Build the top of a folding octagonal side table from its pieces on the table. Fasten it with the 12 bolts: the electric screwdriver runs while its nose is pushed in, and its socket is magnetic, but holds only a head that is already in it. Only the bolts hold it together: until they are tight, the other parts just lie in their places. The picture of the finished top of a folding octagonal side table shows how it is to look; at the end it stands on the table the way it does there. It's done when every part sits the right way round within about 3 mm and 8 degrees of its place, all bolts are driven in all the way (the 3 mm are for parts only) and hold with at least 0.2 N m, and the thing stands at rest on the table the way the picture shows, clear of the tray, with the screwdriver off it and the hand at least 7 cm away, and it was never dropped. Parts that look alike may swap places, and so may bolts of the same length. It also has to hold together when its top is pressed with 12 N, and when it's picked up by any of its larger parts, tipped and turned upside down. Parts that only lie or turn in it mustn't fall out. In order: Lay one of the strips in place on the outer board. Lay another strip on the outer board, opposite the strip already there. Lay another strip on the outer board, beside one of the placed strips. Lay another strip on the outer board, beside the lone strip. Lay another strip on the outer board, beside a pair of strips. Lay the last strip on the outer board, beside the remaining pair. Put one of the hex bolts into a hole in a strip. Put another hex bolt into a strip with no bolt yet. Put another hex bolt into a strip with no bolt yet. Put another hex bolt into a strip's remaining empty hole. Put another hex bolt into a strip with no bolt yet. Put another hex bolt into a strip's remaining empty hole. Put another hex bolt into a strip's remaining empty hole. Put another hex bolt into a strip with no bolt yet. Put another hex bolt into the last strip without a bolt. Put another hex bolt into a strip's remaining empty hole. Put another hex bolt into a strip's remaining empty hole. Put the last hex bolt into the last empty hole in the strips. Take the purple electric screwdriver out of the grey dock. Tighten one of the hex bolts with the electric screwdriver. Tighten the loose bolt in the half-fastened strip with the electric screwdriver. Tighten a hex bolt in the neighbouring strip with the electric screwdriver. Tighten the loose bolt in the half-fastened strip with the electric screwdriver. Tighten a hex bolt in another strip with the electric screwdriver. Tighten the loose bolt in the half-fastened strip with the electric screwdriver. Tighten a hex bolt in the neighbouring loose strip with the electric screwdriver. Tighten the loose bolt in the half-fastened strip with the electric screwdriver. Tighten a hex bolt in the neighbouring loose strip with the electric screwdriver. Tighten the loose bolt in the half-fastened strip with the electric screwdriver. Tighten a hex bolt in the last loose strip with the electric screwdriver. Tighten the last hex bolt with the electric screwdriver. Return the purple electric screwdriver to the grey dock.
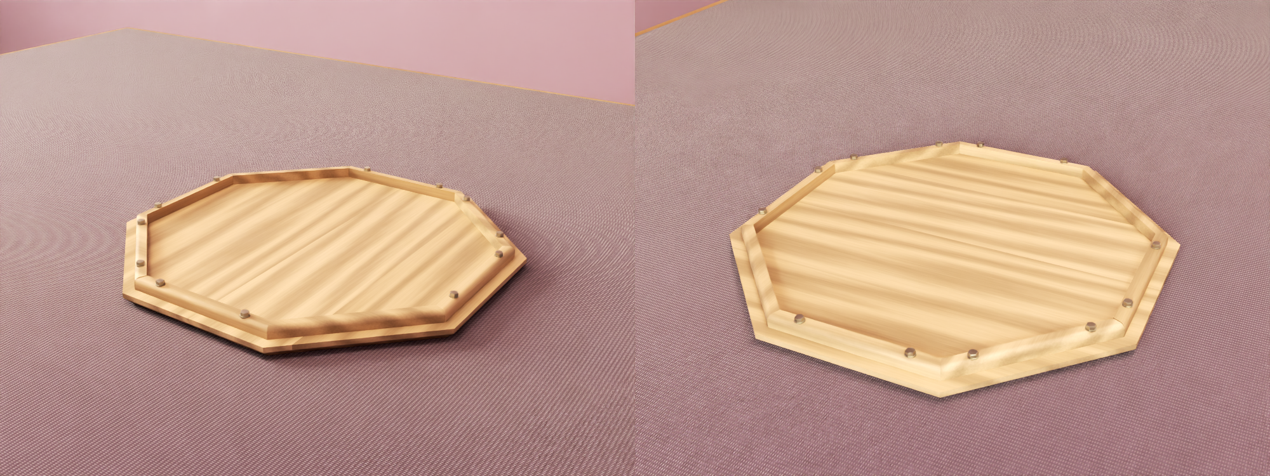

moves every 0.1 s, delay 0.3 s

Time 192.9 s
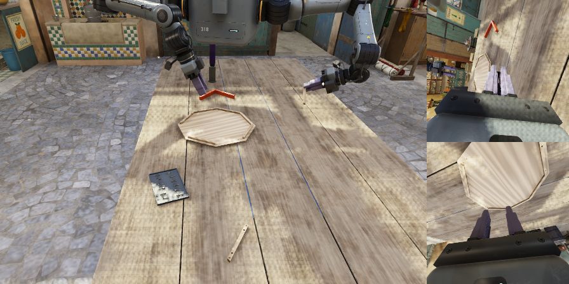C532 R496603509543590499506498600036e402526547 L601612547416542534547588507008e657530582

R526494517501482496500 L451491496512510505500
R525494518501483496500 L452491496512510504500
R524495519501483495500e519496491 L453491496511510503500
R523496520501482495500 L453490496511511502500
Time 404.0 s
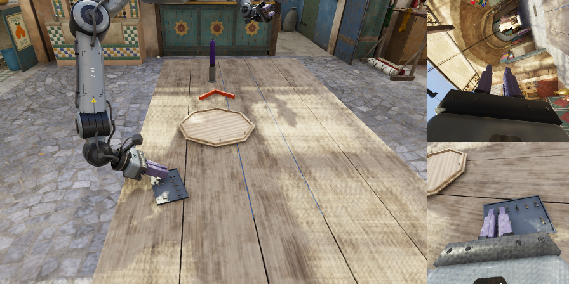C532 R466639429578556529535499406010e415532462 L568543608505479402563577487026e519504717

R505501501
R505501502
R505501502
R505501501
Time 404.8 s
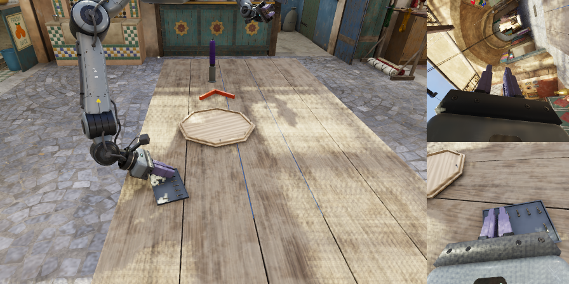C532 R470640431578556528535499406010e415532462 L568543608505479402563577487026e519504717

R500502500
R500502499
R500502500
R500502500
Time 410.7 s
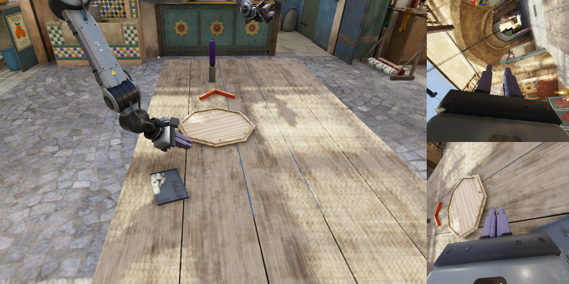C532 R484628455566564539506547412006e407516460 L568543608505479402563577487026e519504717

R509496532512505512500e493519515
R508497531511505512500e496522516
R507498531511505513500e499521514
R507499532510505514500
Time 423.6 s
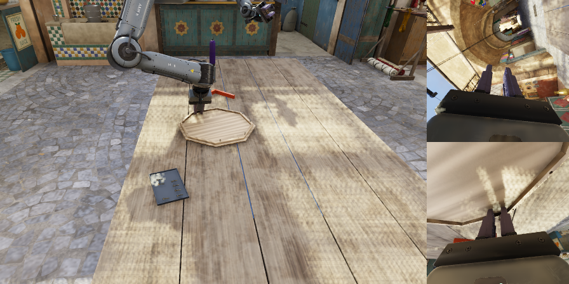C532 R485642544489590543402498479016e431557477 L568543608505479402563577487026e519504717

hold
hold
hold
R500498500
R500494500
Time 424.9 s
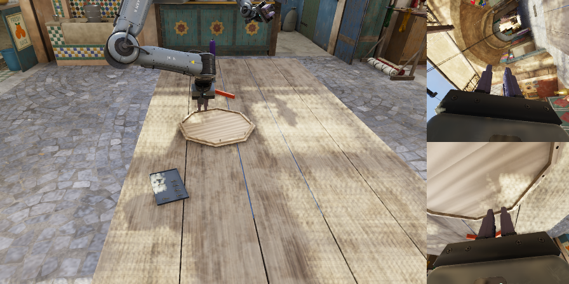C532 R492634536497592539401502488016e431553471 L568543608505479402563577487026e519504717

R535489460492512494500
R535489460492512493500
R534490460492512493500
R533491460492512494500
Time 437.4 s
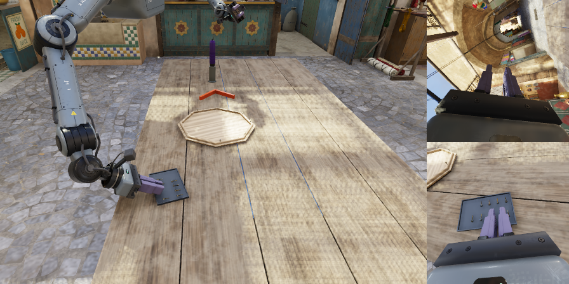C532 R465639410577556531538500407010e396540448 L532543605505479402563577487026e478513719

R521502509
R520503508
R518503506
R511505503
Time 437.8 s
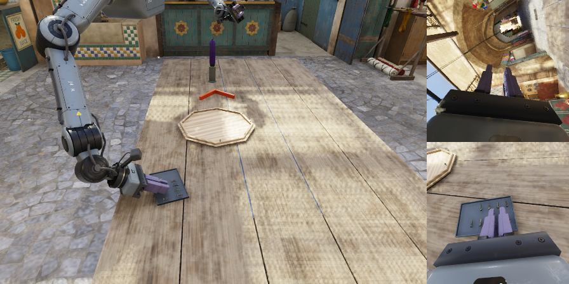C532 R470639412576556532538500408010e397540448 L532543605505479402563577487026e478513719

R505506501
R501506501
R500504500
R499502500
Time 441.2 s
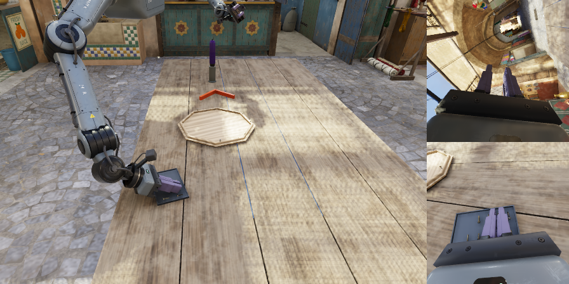C532 R477642415577556532538500408006e401543448 L532543605505479402563577487026e478513719

R541479501490492504500
R545479502489490504500
R542481501488490505500
R538485500489491505500
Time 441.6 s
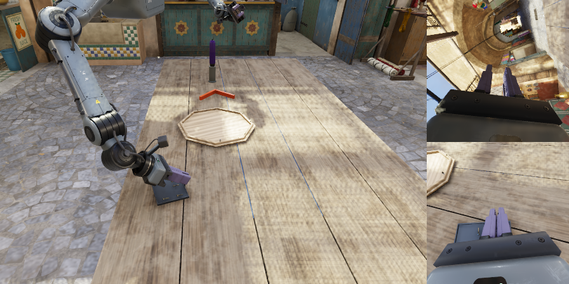C532 R486633415572561532545493411006e402534444 L532543605505479402563577487026e478513719

R536488501490491504500
R539488504489491504500
R541489507487490505500
R539492508486489506500
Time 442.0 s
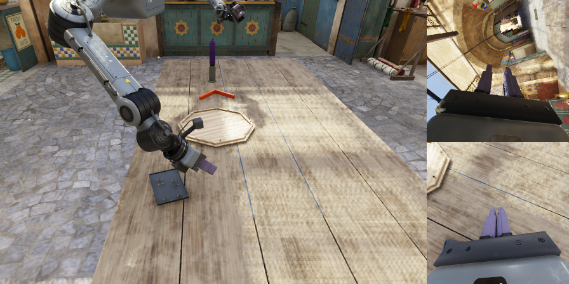C532 R505625416563571531558482421006e414529441 L532543605505479402563577487026e478513719

R537495510487489505500
R534497513487489505500
R530499514486489505500
R527500516486489505500
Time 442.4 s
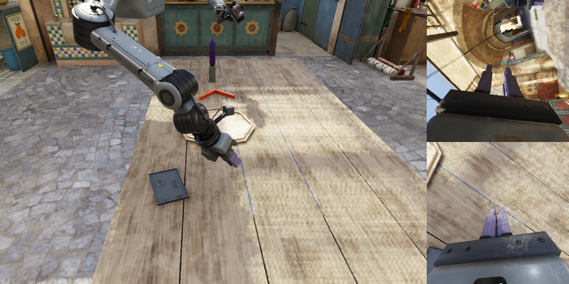C532 R522621418553581525571473435006e428531441 L532543605505479402563577487026e478513719

R523500520487489506500
R517500524486489506500e519486502
R512499526486489505500
R507499528487489505500e511492503
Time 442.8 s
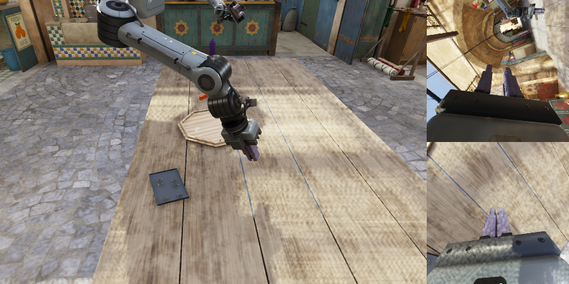C532 R535620424543589516583468455006e442529444 L532543605505479402563577487026e478513719

R504499531487489505500
R502500534487489505500
R498502536487489506500
R495504537487489506500
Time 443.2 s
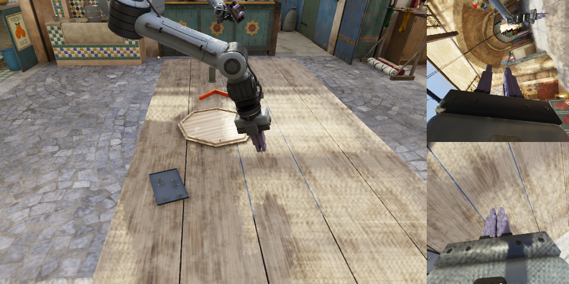C532 R541620435533594503592468477006e449524445 L532543605505479402563577487026e478513719

R492508539486489506500
R489512542487489505500
R486514544487489505500
R485516543487490505500
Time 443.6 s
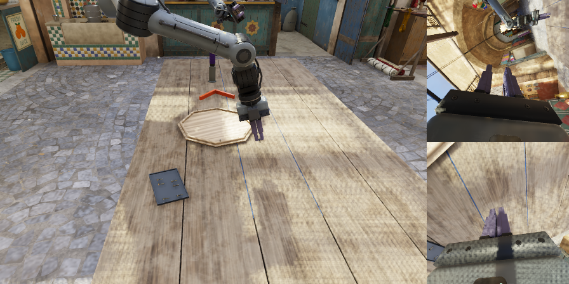C532 R540620450526596488596474500006e454524447 L532543605505479402563577487026e478513719

R486518542488490505500
R485518541489491505500
R485517538490492504500
R489513528492494503500e523507521
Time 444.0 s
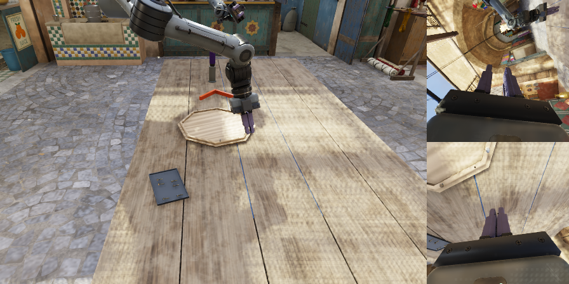C532 R534626469522594473596483521006e462528452 L532543605505479402563577487026e478513719

R493509517495496502500e519498516
R497504507
R498502502
hold
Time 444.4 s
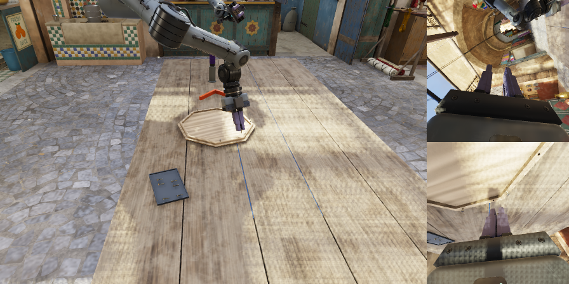C532 R528633485521590462594493535006e472534462 L532543606505479402563577487026e478513719

hold
hold
hold
R500500500
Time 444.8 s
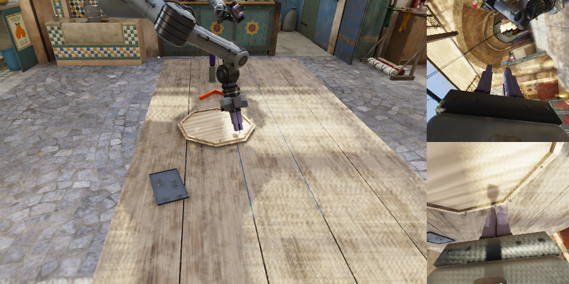C532 R527635487521589460593494536006e474533464 L532543605505479402563577487026e478513719

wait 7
R500501500
R500502500
R499504500
R499505501
R499506501
R499506500
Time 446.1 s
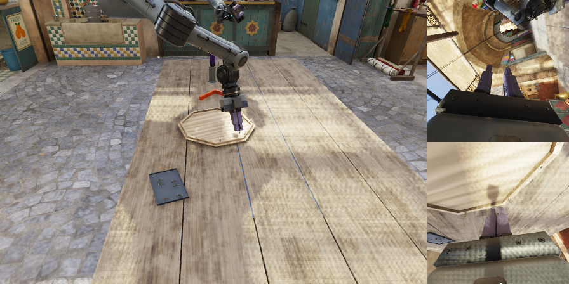C532 R528635487521589460593494536006e474533464 L532543605505479402563577487026e478513719

R498506500
R498505500
R499504501
R500503501
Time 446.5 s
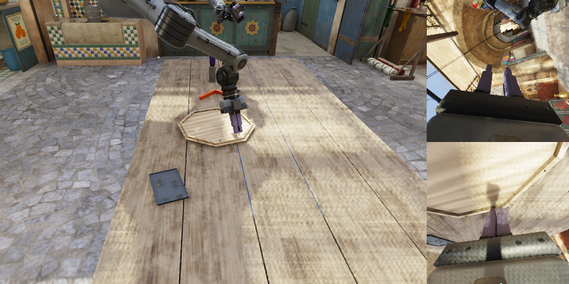C532 R527638487521589460593494536006e474535465 L532543605505479402563577487026e478513719

R500502500
R500502499
hold
hold
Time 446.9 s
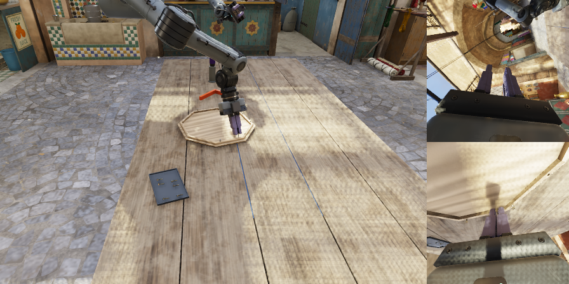C532 R527639487521589460593494536006e474535465 L532543605505479402563577487026e478513719

R500501500
hold
R500501500
hold
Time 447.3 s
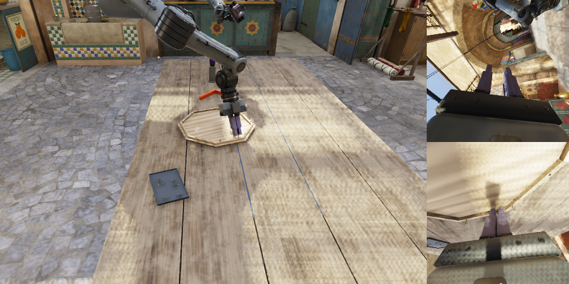C532 R527640487521589460593494536006e474536465 L532543605505479402563577487026e478513719

R500501500
hold
R500501500
R500501499
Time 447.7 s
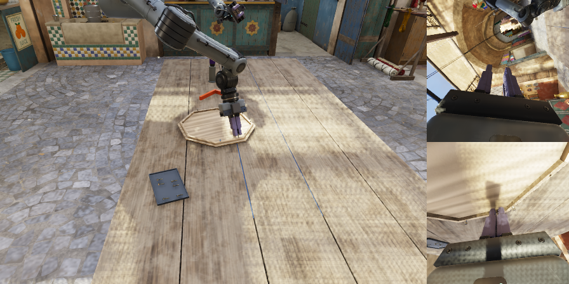C532 R527640487521589460593494536006e474536465 L532543605505479402563577487026e478513719

R500502500
R500502500
R500502500
R500503500
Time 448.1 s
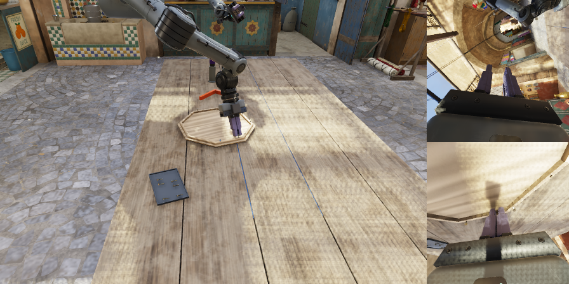C532 R527641487521589460593494536006e474536465 L532543605505479402563577487026e478513719

R500503500
R500502501500500500515
R500501500500500500510
hold
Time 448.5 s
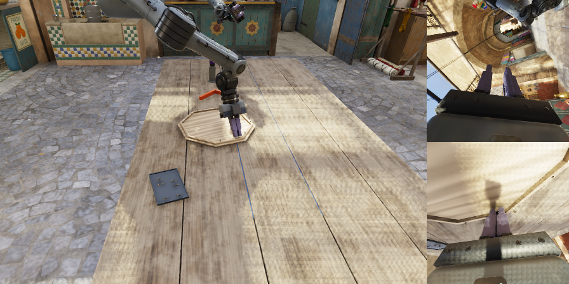C532 R527642487521589460593494536006e474536466 L532543605505479402563577487026e478513719

R499501500
hold
hold
R501500500
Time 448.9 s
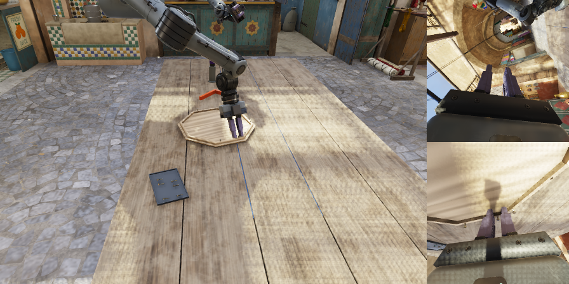C532 R527642487521589460593494536021e475537466 L532543605505479402563577487026e478513719

hold
hold
hold
hold
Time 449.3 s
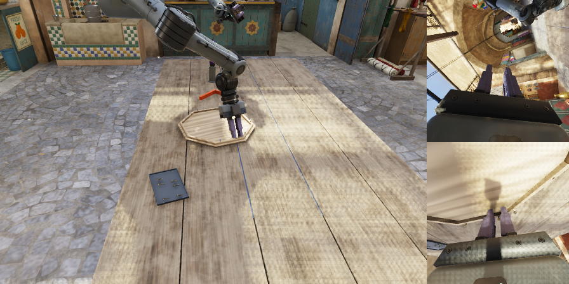C532 R527642487521589460593494536016e474537466 L532543605505479402563577487026e478513719

hold
hold
hold
hold
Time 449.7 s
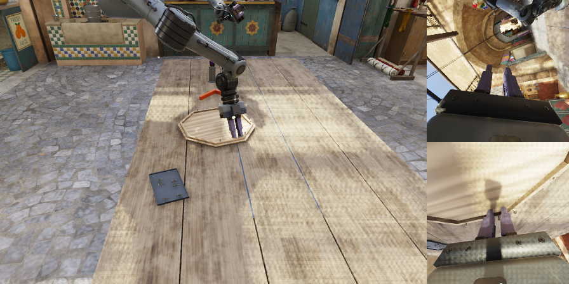C532 R527642487521589460593494536016e474537466 L532543605505479402563577487026e478513719

hold
R500501500
hold
hold
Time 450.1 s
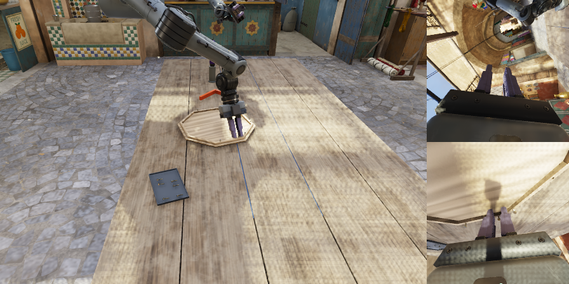C532 R527642487521589460593494536016e474537466 L532543605505479402563577487026e478513719

hold
hold
hold
hold
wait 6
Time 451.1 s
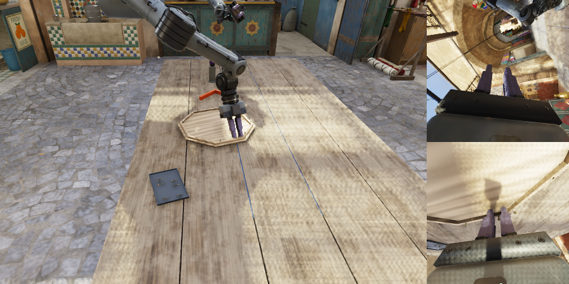C532 R527642487521589460593494536016e475537466 L532543605505479402563577487026e478513719

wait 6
R500499501
R500495501
R500490499501501500494
R499486495503502501500
R498485490505504502500
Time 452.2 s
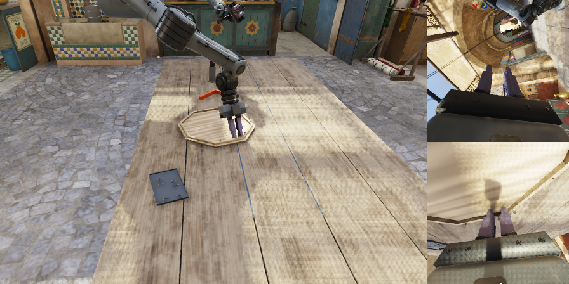C532 R527642487521589460593494536016e475537466 L532543605505479402563577487026e478513719

R497487486509508503504
R496490483512510503500
R495492480513511503500
R495493480514512504500
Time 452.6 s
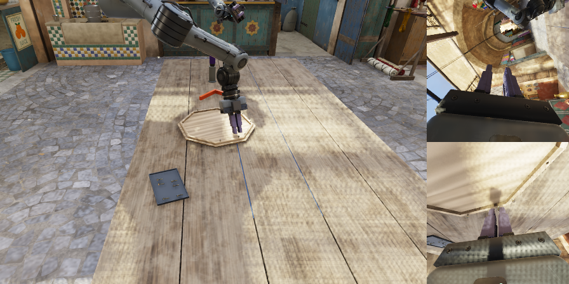C532 R526636485517592465595494531010e473533462 L532543605505479402563577487026e478513719

R496494480514512504500
R496495480513512503500
R495495480513513503500
R495494480513513503500
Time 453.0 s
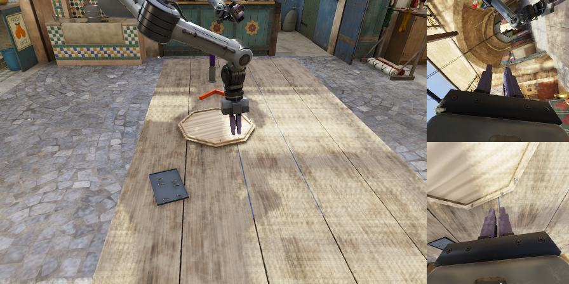C532 R524633476507598482599495512010e465529454 L532543605505479402563577487026e478513719

R495494479513513502500
R494495479513513502500
R493495479513513502500
R493496479512513501500
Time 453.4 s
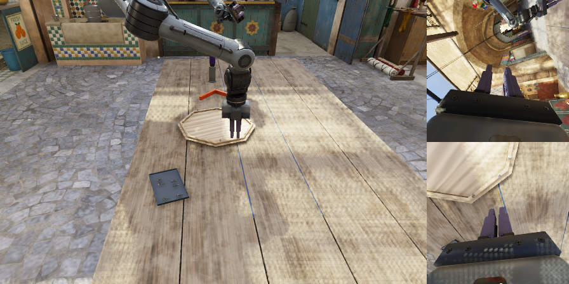C532 R521630468501600502600499492010e458526450 L532543605505479402563577487026e478513719

R492498479512514501500
R491500479512514500500
R492500479511514500500
R491500480511515500500
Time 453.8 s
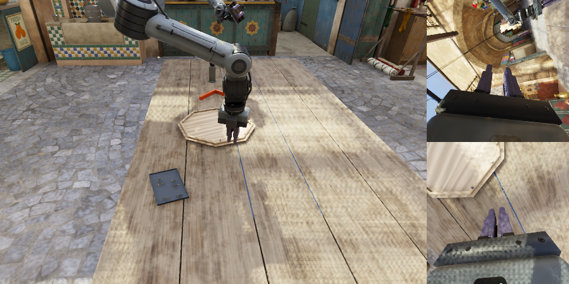C532 R518628459501598521596505472010e452525446 L532543605505479402563577487026e478513719

R490500479511515498500
R488501479510515498500
R487501479510515498500
R486500480510515496500
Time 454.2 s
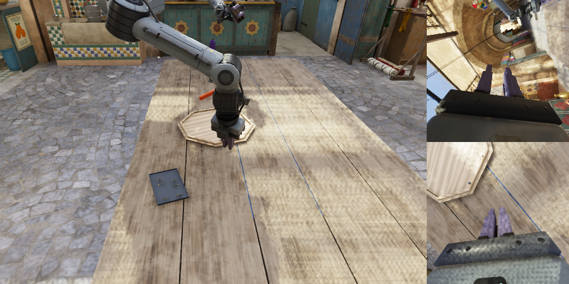C532 R515628450509593537587511452010e447526445 L532543605505479402563577487026e478513719

R483500479509516495500
R480501478508516495500
R478501478507516494500
R474501478506515492500
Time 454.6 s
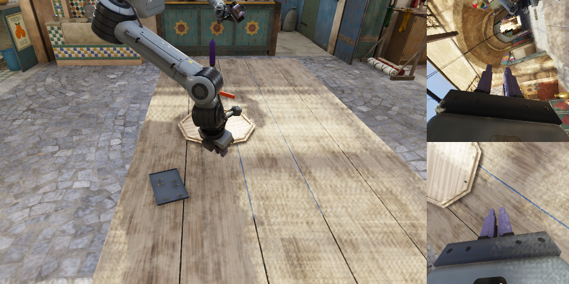C532 R509628441523585547574516435010e439527442 L532543605505479402563577487026e478513719

R469502478505515491500
R465504478504515490500
R464506480502513489500
R463509482501510488500
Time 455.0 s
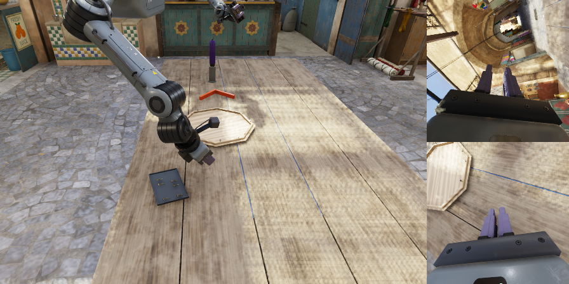C532 R498629431542577548558517421010e424525439 L532543605505479402563577487026e478513719

R460512484500508488500
R458514485499507488500
R459516487498505488500
R464516491497502490500
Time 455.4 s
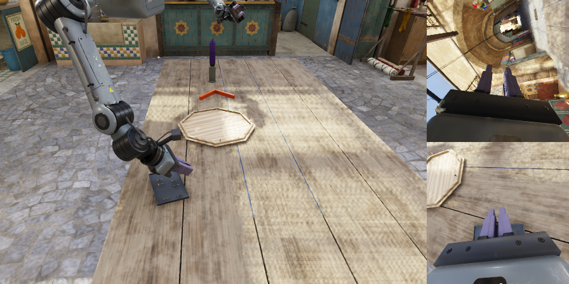C532 R482631422562567541546511412010e411520439 L532543605505479402563577487026e478513719

R474513494497501493500
R485508496499501495500
R494504498
R498502499499500499500
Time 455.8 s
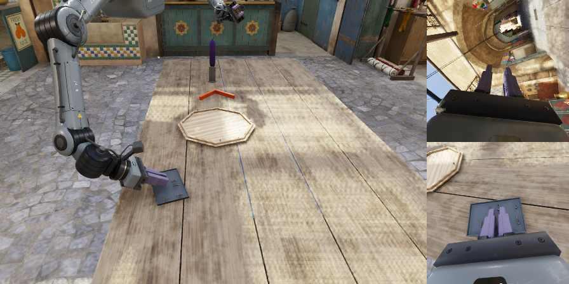C532 R466637416573558535542501409010e404533443 L532543605505479402563577487026e478513719

hold
hold
hold
hold
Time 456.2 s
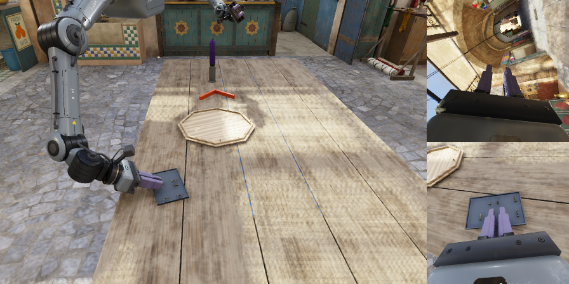C532 R463639415576556534542499409010e402539446 L532543605505479402563577487026e478513719

R500501500
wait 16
R501500500
R503500501
R505500502
R505500502
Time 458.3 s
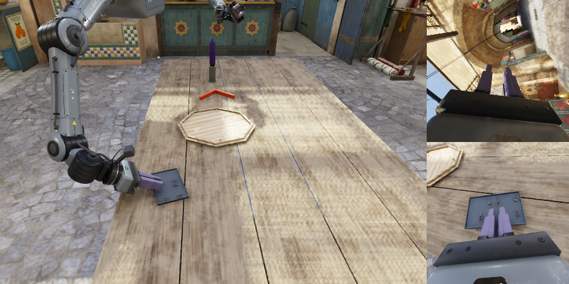C532 R463639415576556534542499409010e402539446 L532543605505479402563577487026e478513719

R505500502
R505500502
R505501502
R505501502500501500500
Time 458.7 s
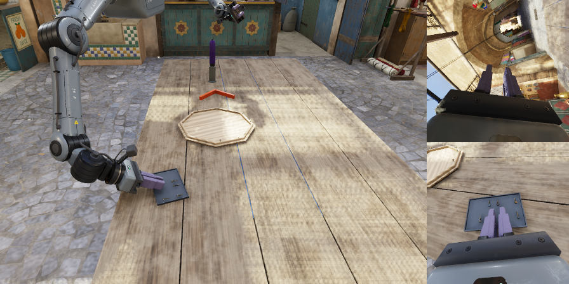C532 R465639416576556534542499409010e403539446 L532543605505479402563577487026e478513719

R505501502
R504501502
R505500502
R505500502
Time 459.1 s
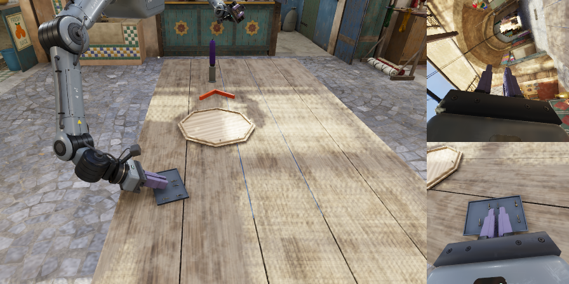C532 R467640417576556534541499409010e403538445 L532543605505479402563577487026e478513719

R505501503
R505501503501501501500
R505501502
R505501501
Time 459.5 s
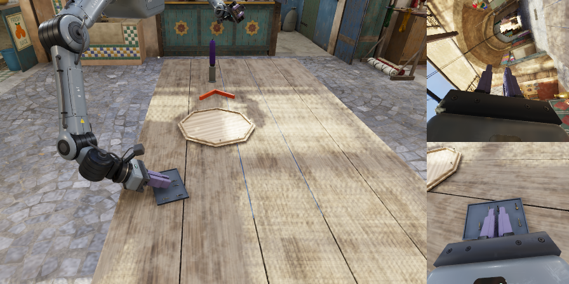C532 R469640418576556533541499409010e404537445 L532543605505479402563577487026e478513719

R505501502
R505500502
R505500502
R505500502499501500500
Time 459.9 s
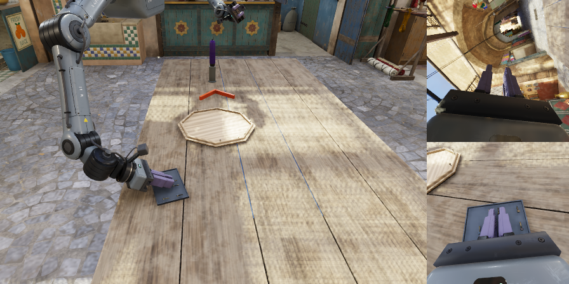C532 R471640419576556533540500408010e405537445 L532543605505479402563577487026e478513719

R506501502
R505501501
R504502502
R502503501
